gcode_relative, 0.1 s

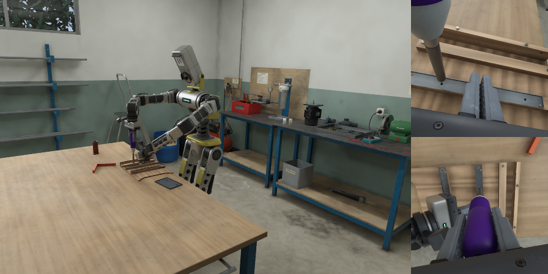R 497 -41 208, 1 0 -100, 17 -98 0, 33. L 447 -39 52, 0 -79 -61, -100 0 0, 3. Base. Camera 1187 1719 708, -57 -78 -25, -81 58 3

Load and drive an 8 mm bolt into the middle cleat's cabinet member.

T1 G91 G1 X0.6 Y0.9 Z-3.2 A0.0 B0.0 C0.0 S23.7
T2 G91 G1 X0.0 Y0.0 Z0.0 A0.0 B0.0 C0.0 S6.7
